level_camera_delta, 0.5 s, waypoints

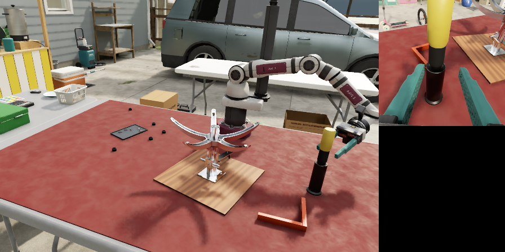R 473 418 785, -79 34 -51, -54 0 84, 52. Camera 557, 1 40 92, 100 -3 0

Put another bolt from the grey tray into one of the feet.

R411480585505533486492
